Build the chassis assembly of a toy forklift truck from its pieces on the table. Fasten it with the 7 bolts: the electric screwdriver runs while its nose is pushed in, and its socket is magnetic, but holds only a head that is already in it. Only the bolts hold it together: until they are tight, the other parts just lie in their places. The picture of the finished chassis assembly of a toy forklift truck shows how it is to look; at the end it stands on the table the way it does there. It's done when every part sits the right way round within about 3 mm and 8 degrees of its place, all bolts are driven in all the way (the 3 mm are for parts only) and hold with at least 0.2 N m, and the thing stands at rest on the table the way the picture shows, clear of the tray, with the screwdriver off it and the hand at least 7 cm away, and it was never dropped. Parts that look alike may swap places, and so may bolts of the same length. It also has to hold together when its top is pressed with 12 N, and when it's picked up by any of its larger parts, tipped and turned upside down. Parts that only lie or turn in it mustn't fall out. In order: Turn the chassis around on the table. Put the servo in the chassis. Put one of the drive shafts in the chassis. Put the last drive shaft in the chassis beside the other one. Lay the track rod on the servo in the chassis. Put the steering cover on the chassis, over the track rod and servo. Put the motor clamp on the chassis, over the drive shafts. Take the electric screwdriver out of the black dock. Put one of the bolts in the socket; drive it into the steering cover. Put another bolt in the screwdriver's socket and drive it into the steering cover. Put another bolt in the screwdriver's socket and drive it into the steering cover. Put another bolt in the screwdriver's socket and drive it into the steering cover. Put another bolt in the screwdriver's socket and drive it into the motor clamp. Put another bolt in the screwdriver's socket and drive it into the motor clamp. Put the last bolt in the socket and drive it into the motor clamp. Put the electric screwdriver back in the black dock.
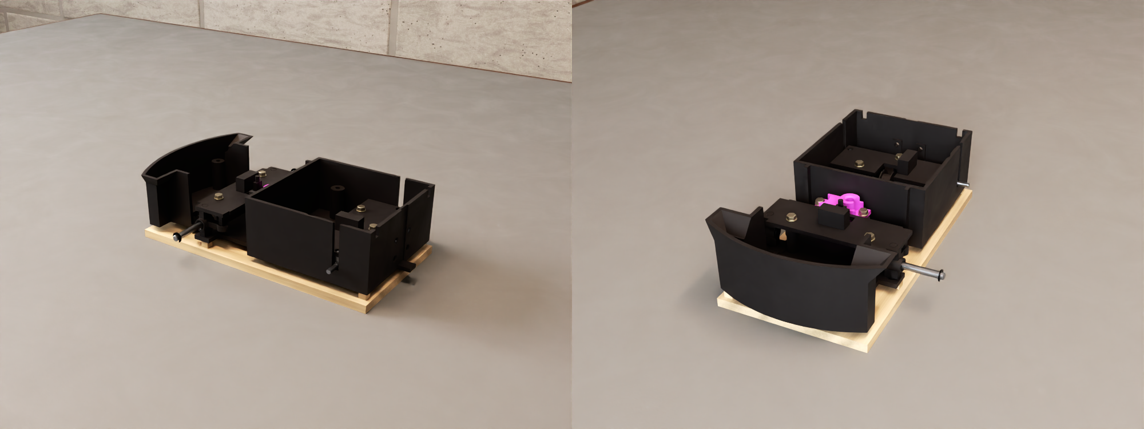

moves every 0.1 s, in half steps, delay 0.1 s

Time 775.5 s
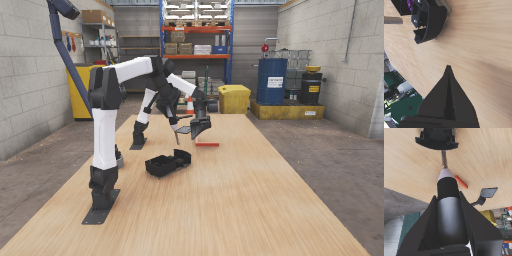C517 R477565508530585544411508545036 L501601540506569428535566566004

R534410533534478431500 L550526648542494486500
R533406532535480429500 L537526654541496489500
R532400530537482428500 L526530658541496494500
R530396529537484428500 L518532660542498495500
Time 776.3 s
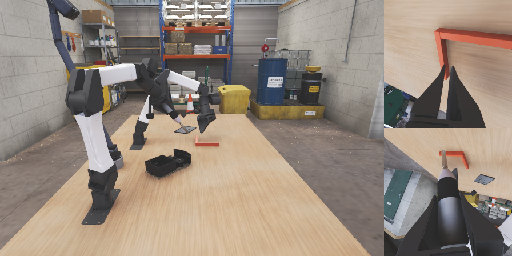C517 R477560510549563560413541528036 L513606581524586455534536587010

R508424503531494450500 L485524650540502507500
R508426503 L475526652539502510500
L465524652538502512500
L458522652536502513500
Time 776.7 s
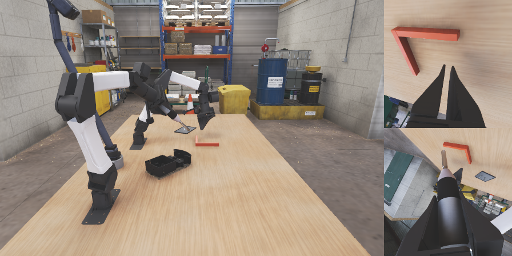C517 R475561508554554565419553524036 L513608604526593473532519593010

R517418515528502475500 L451518651535502516500
L449518650535504516500
L450516649533504516500
L451520647533502516500
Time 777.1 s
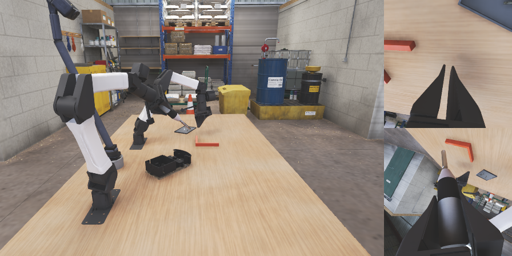C517 R476560509555551566420555524036 L508609623523596486529507595010

L452526644530500515500
L450530628526500515500
L455530604521500515500
L468524579517500510500
